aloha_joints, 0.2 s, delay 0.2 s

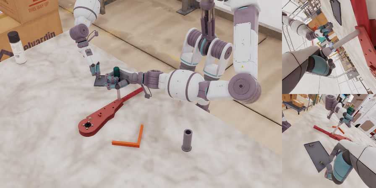R joints 37 74 -57 105 -78 42 118, 482 -370 805, 0 0 -100, 32 95 0, 5, tips 24 40 133, 27 76 135, 9 55 93. L joints 57 35 -91 109 -70 -33 30, 605 -121 945, 97 -23 3, 24 97 -6, 0, tips 47 -77 128, 30 -52 80, 8 -50 80. Torso joints 547. Base. Camera 1337 900 1970, -52 -54 -66, -70 71 -3
[0.996, 0.617, -1.593, 1.910, -1.227, -0.569, 0.521, 0.00, 0.047, -0.077, 0.128, 0.030, -0.052, 0.080, 0.008, -0.050, 0.080, 0.652, 1.289, -0.995, 1.831, -1.368, 0.726, 2.063, 0.04, 0.024, 0.040, 0.133, 0.027, 0.076, 0.135, 0.009, 0.055, 0.093, 0.547, 0.000, 0.000, 0.000]

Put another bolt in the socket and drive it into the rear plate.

[0.995, 0.621, -1.590, 1.914, -1.241, -0.572, 0.519, 0.00, 0.046, -0.080, 0.126, 0.031, -0.059, 0.073, 0.008, -0.050, 0.079, 0.642, 1.279, -1.002, 1.830, -1.377, 0.719, 2.048, 0.04, 0.024, 0.040, 0.134, 0.026, 0.076, 0.136, 0.009, 0.055, 0.093, 0.547, 0.000, 0.000, 0.000]
